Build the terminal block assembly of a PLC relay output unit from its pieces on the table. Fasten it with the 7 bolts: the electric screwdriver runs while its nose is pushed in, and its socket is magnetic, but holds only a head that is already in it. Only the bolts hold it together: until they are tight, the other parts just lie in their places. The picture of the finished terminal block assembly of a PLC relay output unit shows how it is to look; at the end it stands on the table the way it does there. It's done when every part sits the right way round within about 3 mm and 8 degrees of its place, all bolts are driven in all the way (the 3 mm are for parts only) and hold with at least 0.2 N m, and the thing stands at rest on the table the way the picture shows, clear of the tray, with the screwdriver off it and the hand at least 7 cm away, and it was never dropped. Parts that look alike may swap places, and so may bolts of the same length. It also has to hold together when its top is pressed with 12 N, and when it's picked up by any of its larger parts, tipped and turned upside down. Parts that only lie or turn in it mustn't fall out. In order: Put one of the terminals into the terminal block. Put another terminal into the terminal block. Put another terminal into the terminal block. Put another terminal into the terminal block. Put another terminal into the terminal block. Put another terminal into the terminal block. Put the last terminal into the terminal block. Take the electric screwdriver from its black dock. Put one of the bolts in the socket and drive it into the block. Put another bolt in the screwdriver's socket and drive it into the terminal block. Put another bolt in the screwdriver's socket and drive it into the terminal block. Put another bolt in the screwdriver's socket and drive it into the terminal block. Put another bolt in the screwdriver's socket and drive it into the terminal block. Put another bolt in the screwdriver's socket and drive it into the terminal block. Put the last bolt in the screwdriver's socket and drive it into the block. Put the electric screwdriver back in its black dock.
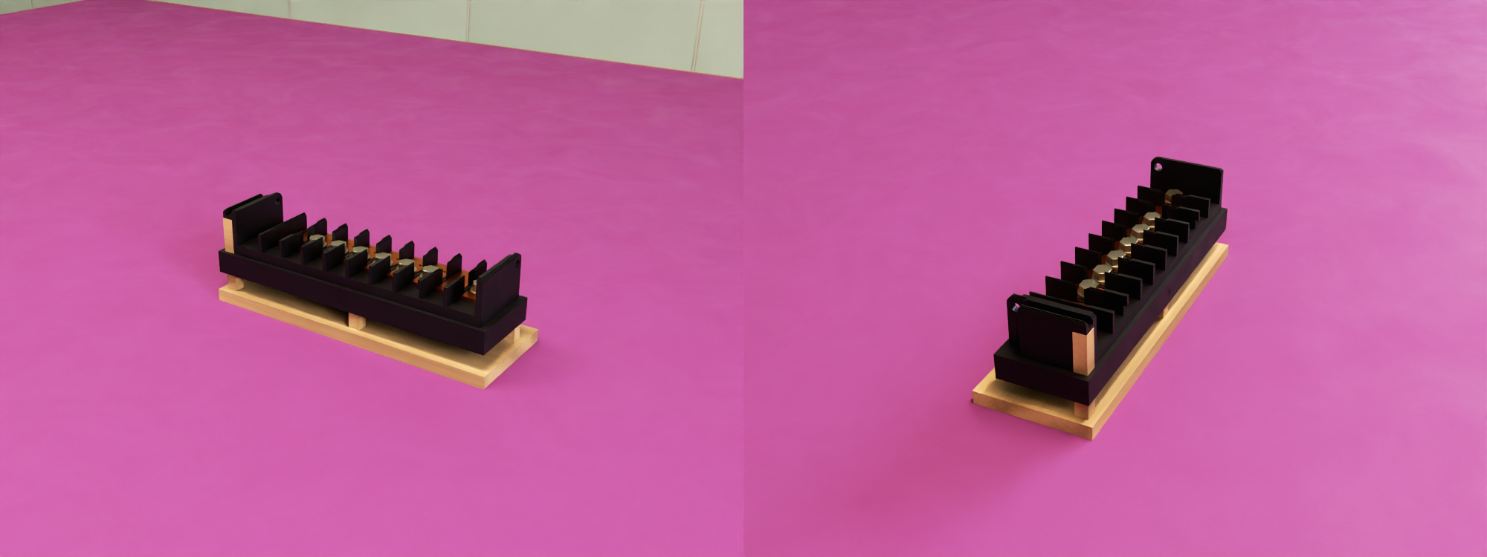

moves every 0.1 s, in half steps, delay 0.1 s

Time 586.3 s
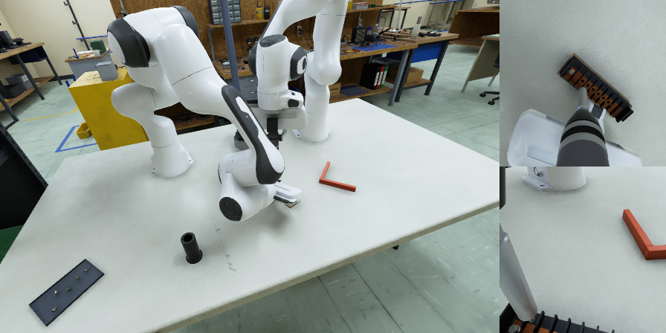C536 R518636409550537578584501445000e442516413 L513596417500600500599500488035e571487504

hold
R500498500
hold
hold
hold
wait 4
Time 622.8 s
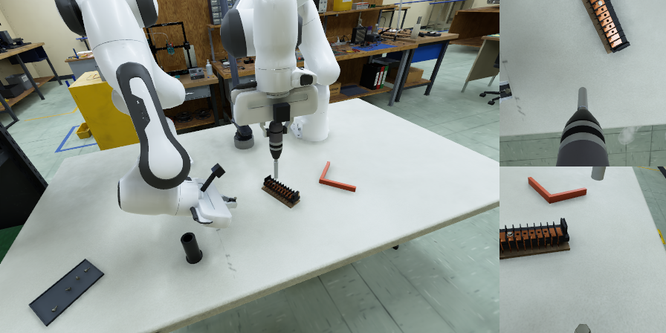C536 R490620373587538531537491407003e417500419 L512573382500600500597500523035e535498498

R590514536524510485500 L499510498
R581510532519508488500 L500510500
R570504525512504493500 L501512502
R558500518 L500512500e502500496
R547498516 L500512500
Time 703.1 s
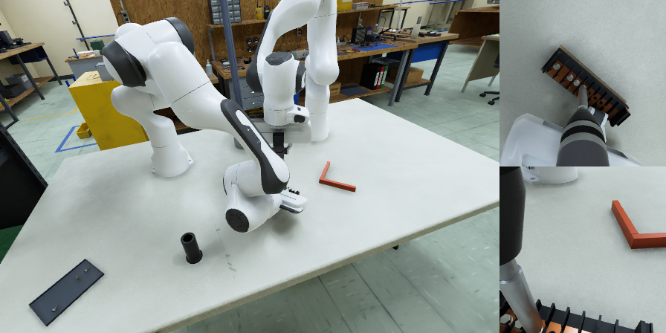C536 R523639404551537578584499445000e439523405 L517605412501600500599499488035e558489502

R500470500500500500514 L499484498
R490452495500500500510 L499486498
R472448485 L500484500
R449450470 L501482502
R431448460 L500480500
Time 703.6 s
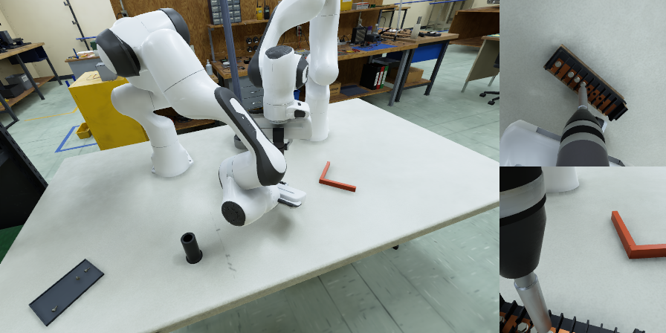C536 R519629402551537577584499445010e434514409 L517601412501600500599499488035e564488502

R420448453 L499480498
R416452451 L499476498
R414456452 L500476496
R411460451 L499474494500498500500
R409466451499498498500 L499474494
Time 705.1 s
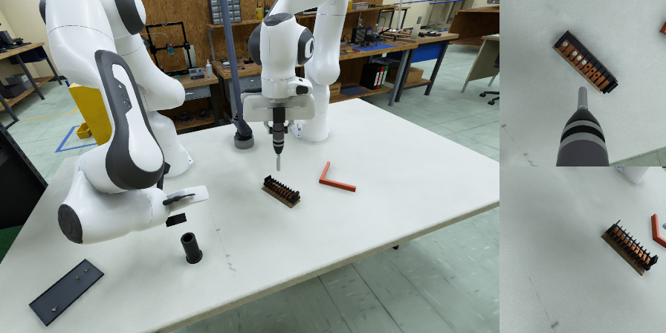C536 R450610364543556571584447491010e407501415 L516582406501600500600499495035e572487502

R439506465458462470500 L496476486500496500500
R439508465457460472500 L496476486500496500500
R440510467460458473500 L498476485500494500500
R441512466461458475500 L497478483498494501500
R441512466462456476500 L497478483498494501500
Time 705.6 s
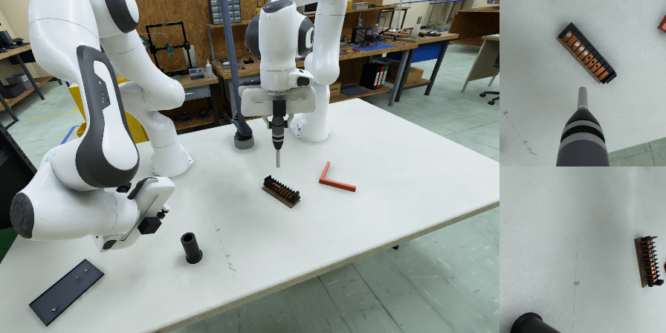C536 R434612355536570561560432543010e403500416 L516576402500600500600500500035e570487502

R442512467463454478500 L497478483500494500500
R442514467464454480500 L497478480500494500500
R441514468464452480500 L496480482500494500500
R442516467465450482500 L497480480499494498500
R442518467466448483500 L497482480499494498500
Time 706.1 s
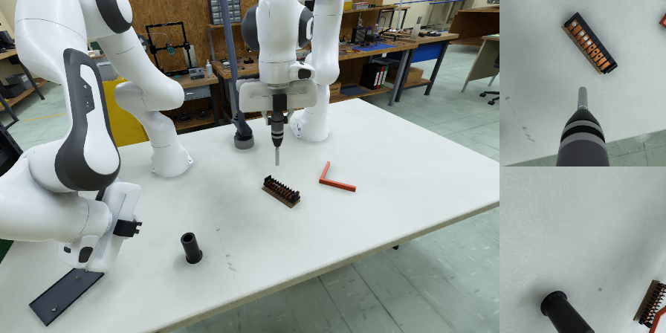C536 R418615346528582549517445582010e400500416 L515571397500600499600500506035e564488502

R442520467469448484500 L497484480500494500500
R440522467470448486500 L498484478500492500500
R441526466469446488500 L497484476500492500500
R444528466470444490500 L495488477500492500500
R444530466471444492500 L495492477500492500500
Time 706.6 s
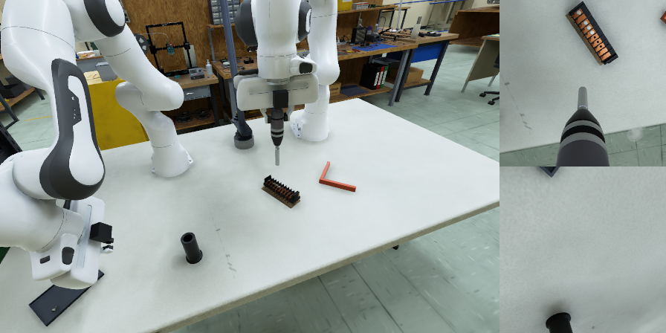C536 R402621337519591536466472590010e395502414 L514567391500600499599500512035e556490501

R442534467474444492500 L498496478500492500500e475510490
R441534466475444494500 L498498478500494500500
R441538466476442496500 L497500480498494501500
R440542467476442499500 L495504484498494501500
R441546468477440500500 L498504485500494500500
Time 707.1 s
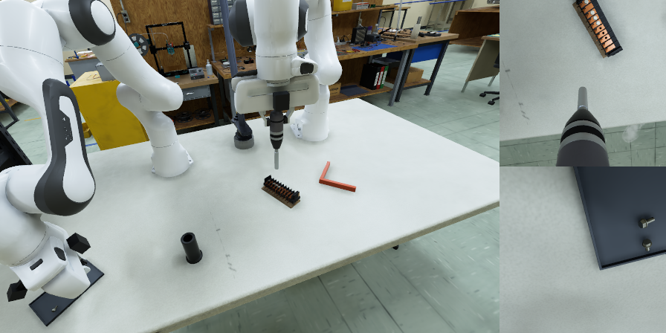C536 R385631327509598520418495558010e389507409 L513567385500600499598500519035e549492498

R441546466478440502500 L499506487
R444544466479442504500 L498504489500496500500
R445542468480446503500 L499504491
R454536474485454502500 L498502492
R465528482488468503500 L499502494500498500500
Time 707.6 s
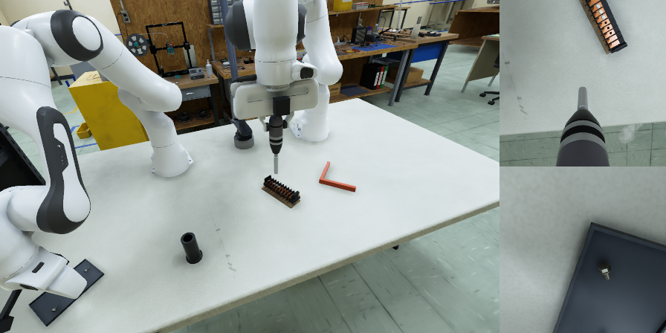C536 R370643319501600506400500509010e381515404 L513569383500600499597500522035e545494496

R484516489491482501500
hold
R499500498
L500498500
hold
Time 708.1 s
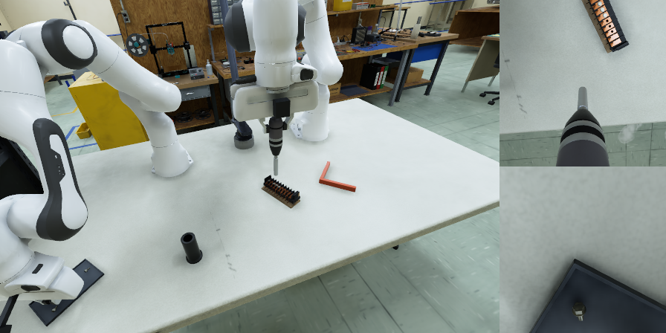C536 R368645317500600502400500501010e379517403 L512569382500600499597500523035e544494496

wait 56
R500500500500498500503
R500502500500490500500
R501508502500476500500
R501514502500472500496
R500518500500478500500
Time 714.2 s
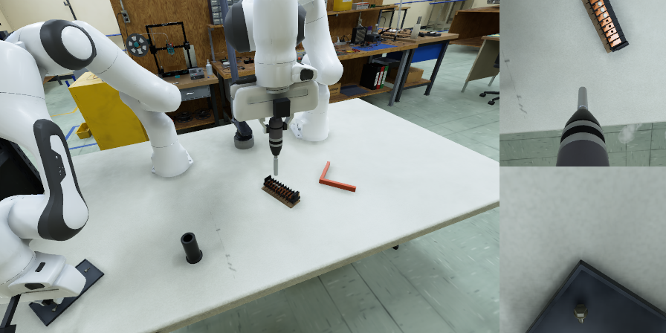C536 R368646317500600502401500487013e378518403 L512569382500600499597500523035e544494496

R499516498500488500500
R498512501
R500506500
R500504500
R500504500
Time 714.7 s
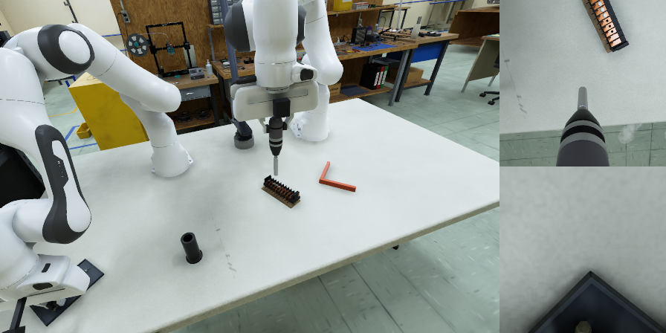C536 R368649317499600502402500482008e377519402 L512569382500600499597500523035e544494496

hold
R500502500
R500502500500500500492
hold
R500500500
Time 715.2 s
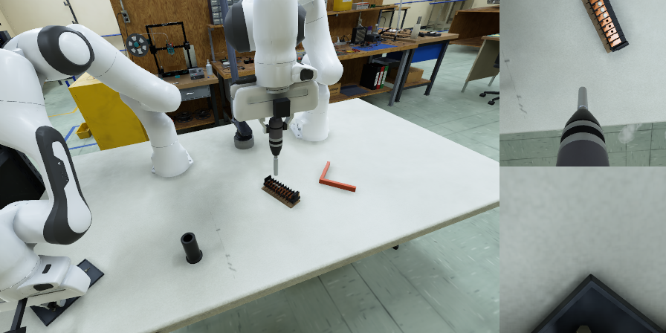C536 R368649317499600502402500482003e377520401 L512569382500600499597500523035e544494496

hold
hold
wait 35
R500488500
R500464500
R509444504502510499500
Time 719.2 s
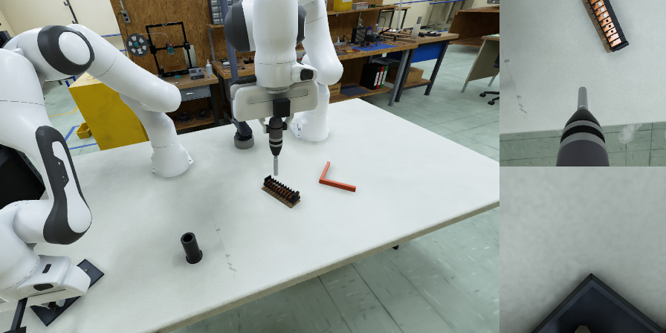C536 R368648317499600502402500482003e377518403 L512569382500600499597500523035e544494496

R525438510504526495500
R543440520508540490500
R553440526509552488500
R562442528512558488500
R566444527513560487500
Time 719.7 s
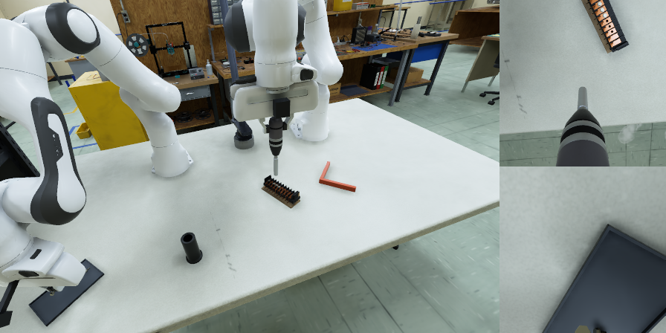C536 R377632322508600505401507516003e383506412 L512569382500600499597500523035e544494496

R567446529516562488500
R566450530518562487500
R568454531519560488500
R566458530520558490500
R566462530521558489500
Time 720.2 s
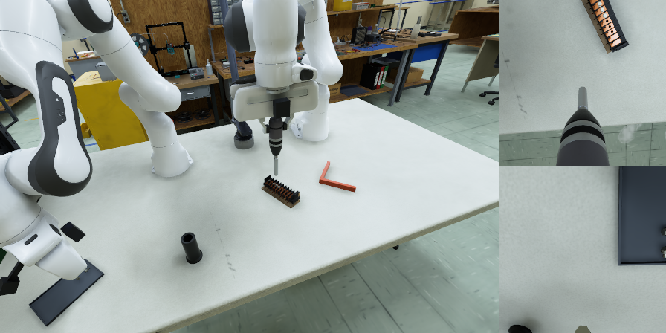C536 R395618330523597511427510568003e391498421 L512569382500600499597500523035e544494496

R564468531524558490500
R566470530527558490500
R564472528528556492500
R564474528528556492500
R564478528530554491500
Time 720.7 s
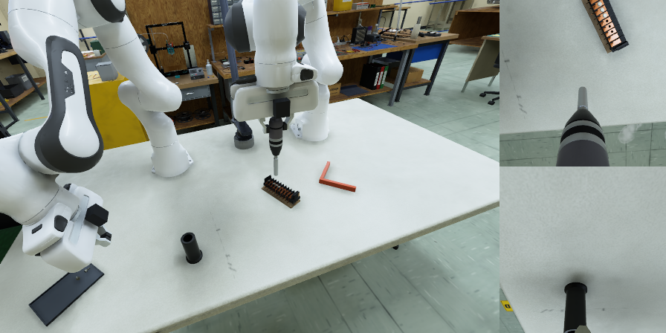C536 R412610338537591516474494596003e396494427 L512569382500600499597500523035e544494496

R563482527531554493500
R564484528534552493500
R564486528536552494500
R563488529537552496500
R563490529537550496500
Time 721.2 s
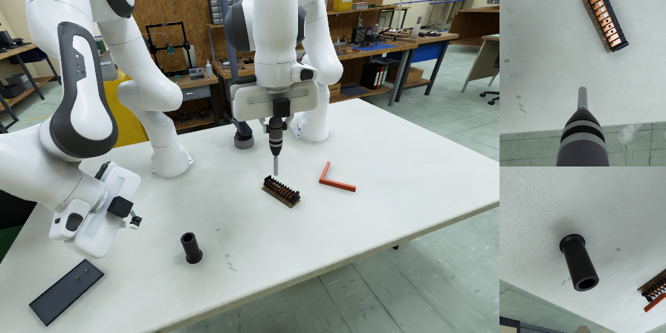C536 R429606345551583520523464590003e400492431 L512569382500600499597500523035e544494496

R563490529539548495500
R563494529542546495500
R562494528543546497500
R563496529543544497500
R564498528544544499500
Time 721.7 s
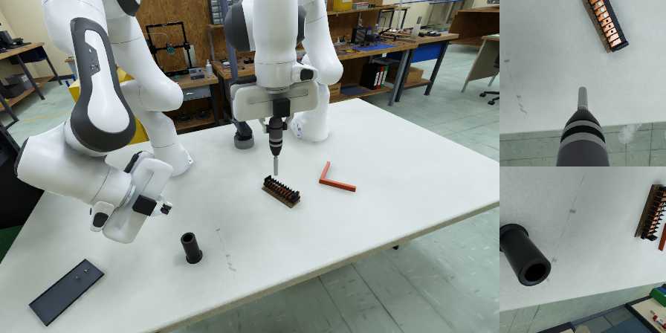C536 R448603354565572524557433547003e403491433 L512569382500600499597500523035e544494496

R563502529546542498500
R562502528548540498500
R561504526548540498500
R563508527549538500500
R564512531551536499500
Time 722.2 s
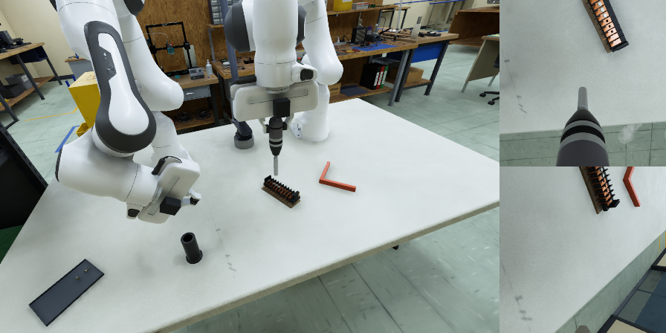C536 R463604360574561527565424495003e406492431 L512569382500600499597500523035e544494496

R563516529552534501500
R563518529552532501500 L499502498
R561522530554530500500 L499508498
R561526530555530501500 L500510500
R563530529556528503500 L502510499
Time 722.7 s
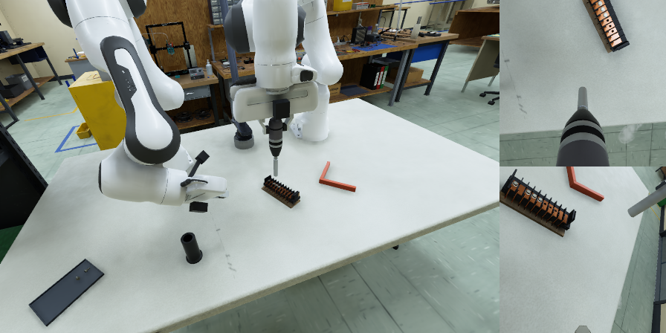C536 R482610369583546530553445436003e408495424 L512571382500600499597500523035e544495496

R564534528558526502500 L500510500
R562538528557526500500 L500512500
R562540528555524501500 L500512500
R563536529550520502500 L501512502
R563528529540516501500 L500510500
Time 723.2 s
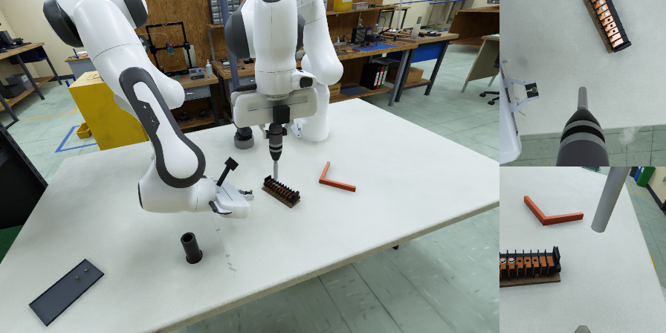C536 R498619376589533531538485409003e412504412 L512574382500600499597500523035e543495496

R559514523523510500500 L500510500
R553504517510504501500 L500510500
R547496516 L502510499
R533496512 L500508500
L500504500
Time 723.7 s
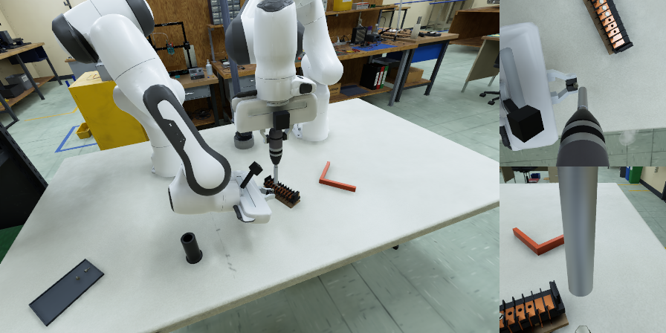C536 R512621382591528531532500405003e417508409 L513577382500600499597500523035e541496495

hold
hold
hold
R500500500
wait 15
L500504500
L502514499
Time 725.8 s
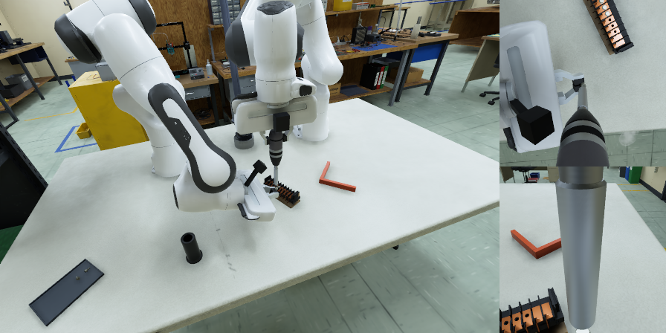C536 R513621382591528531532500405003e417508409 L512578382500600499597500523035e541496495

L503518501
L503514501
R500498500 L500508500
L498504501
L500502500
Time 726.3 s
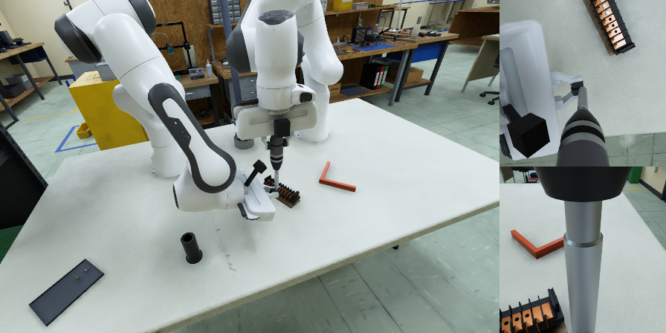C536 R513621382591528531532500405003e417508409 L513581382500600499597500523035e540497495

hold
hold
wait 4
L499500498500502500500
L499500498500508500500e507498496
L500500500500516500500
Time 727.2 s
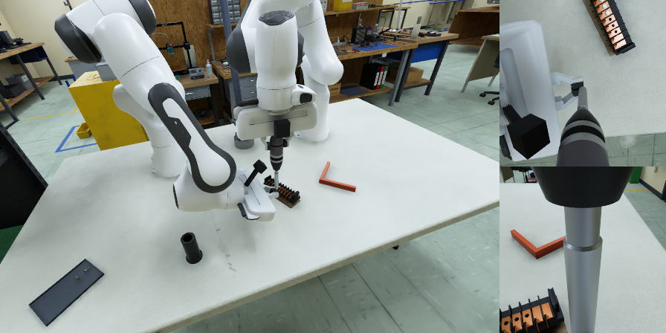C536 R513621382591528531532500405003e417508409 L513581382500600500598500519035e540497494

L503500501498522501500
L503500501498526501500
L501500502500530500500
L498500501499532498500
L497500499499534498500
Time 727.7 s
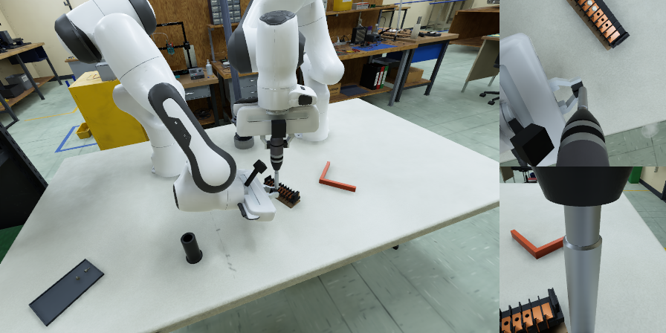C536 R513621382591529531532500405003e417508409 L513581382500600499600500495035e542496494

L496500498500536500500
L499500498500538500500
L500500500500540500500
L502500499498544501500e514496496
L500500500498546501500
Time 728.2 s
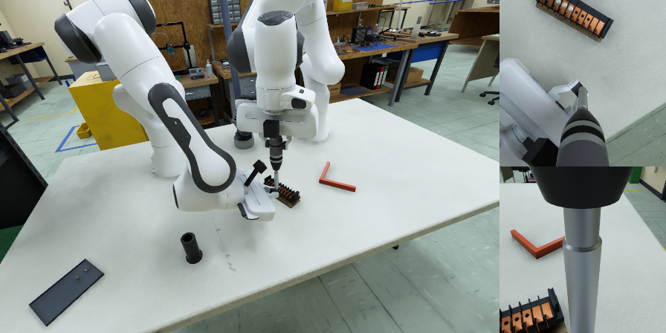C536 R513621382591529531532500405003e417508409 L513582382500600499591500458035e543496493

L500500500500546500500
L499500498500548500500
L501500497501550502500
L500498500498548501500
L498496501498546501500e512496497
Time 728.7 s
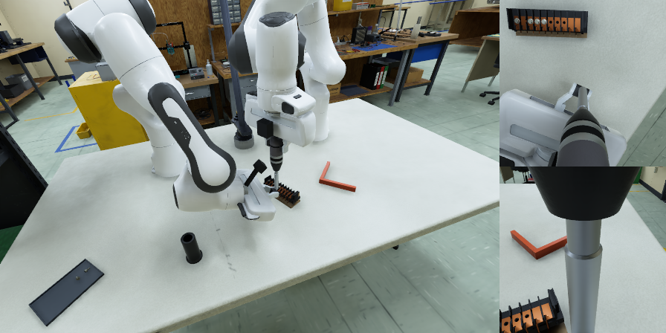C536 R513621382591528531532500405003e417508409 L513582382500600500563500422035e544496493

L499496498500538500500
L501498497501512502500
L500500500498490501500
L500500500498496501500
L500500500498510501500
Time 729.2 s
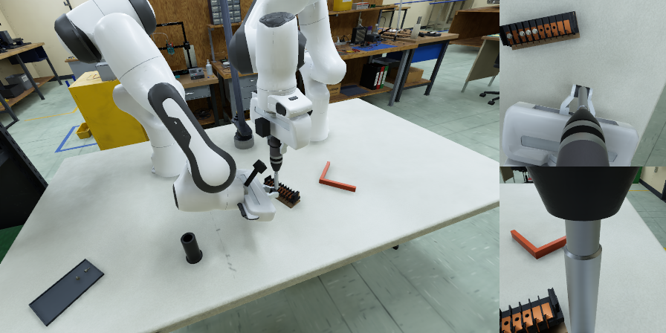C536 R513621382591528531532500405003e417508409 L513582382500600500551500414035e545495492

L500500500498506501500
L500500500498494501500
hold
hold
hold
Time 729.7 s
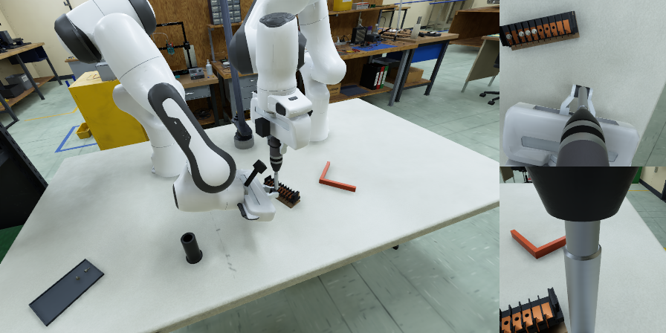C536 R513621382591528531532500405003e417508409 L513582382499600500552500414035e545495492

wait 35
R501500502500500500514
R501500502500500500510
hold
hold
R496500498
R490498495 L500496500502500499500
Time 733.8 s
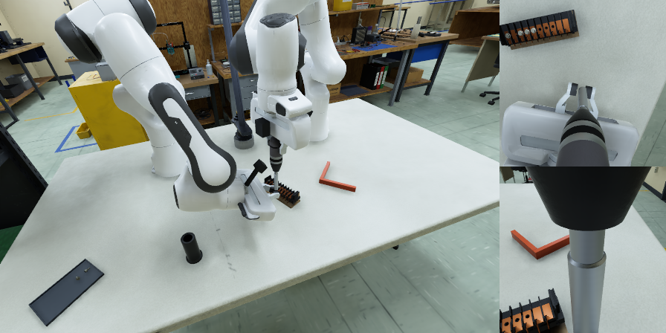C536 R513621382591528531532500405013e417508409 L513582382499600499552500414035e545495492

R481496493
R480496494
R480494494500500500487 L500498500498498497500
R472492493 L503496505493496488500
R467492499 L506496513488494477500
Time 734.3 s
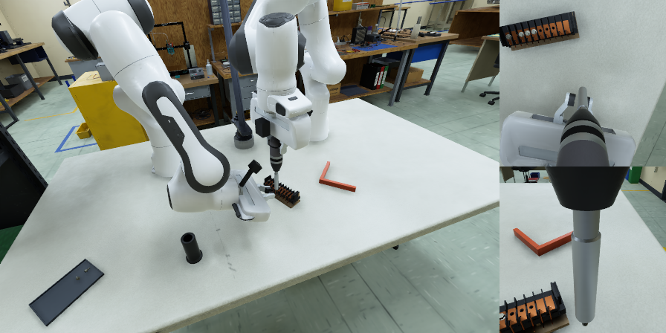C536 R507620380591529530532500405000e415506411 L513582382503600498553496415035e545495493

R484506531499496503500 L508494521481488465500
R508518563499492503500 L511496529477482458500e501490528
R520524579498490504500 L512502542475478459500
R519524577499492506500 L516510553475472466500
R518524578499490506500 L519524568481464488500
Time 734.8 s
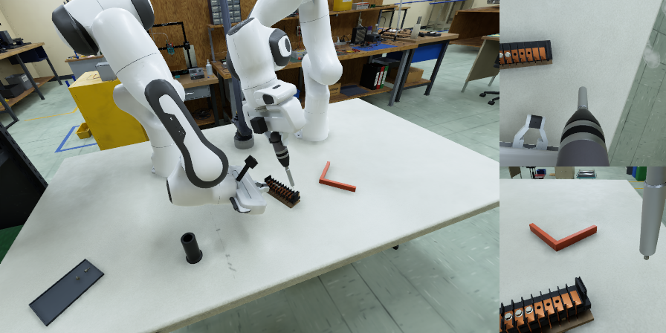C536 R507623393589531535537500407000e417504413 L516582390534592482559464428035e547492501

R518524578497490507500 L519536573490460511500
R518524576497490507500 L515542566503466531500
R519524568499492506500 L506540552512474542500
R513528551499494506500 L506534536517480546500
R508528532 L503526528516486542500
